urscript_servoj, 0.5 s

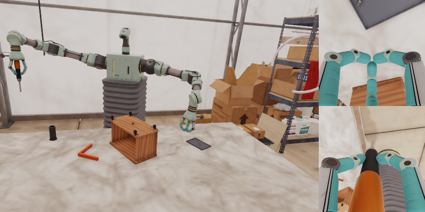R joints 124 65 -111 53 -130 130 -49, 461 -627 392, 5 3 -100, -97 22 -5, 22, tips 0 -21 144, 16 8 144, -15 9 144. L joints 50 81 -67 83 -108 82 28, 396 558 91, 6 -16 -99, 60 79 -9, 6, tips 0 11 133, 10 -6 133, -9 -5 132. Torso joints 393. Base. Camera 1765 578 705, -94 -15 -31, -17 98 6
servoj([2.1687, 1.1372, -1.9415, 0.9171, -2.2743, 2.2738, -0.8474]) # right
rq_move(216) # right
set_thumb([0.000, -0.021, 0.144]) # right
set_index([0.016, 0.008, 0.144]) # right
set_middle([-0.015, 0.009, 0.144]) # right
servoj([0.8703, 1.4122, -1.1719, 1.4467, -1.8764, 1.4259, 0.4893]) # left
rq_move(244) # left
set_thumb([0.000, 0.011, 0.133]) # left
set_index([0.010, -0.006, 0.133]) # left
set_middle([-0.009, -0.005, 0.132]) # left
set_torso([0.393])
set_base([0.000, 0.000, 0.0000])

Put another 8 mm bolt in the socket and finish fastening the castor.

servoj([2.1779, 1.1317, -1.9475, 0.9101, -2.2788, 2.2831, -0.8563]) # right
rq_move(242) # right
set_thumb([0.000, 0.005, 0.128]) # right
set_index([-0.016, -0.011, 0.117]) # right
set_middle([0.016, -0.011, 0.117]) # right
servoj([0.8839, 1.3303, -1.2813, 1.1568, -1.9398, 1.3676, 1.0214]) # left
rq_move(246) # left
set_thumb([0.000, 0.010, 0.133]) # left
set_index([0.009, -0.005, 0.133]) # left
set_torso([0.390])
set_base([0.000, 0.000, -0.0007])
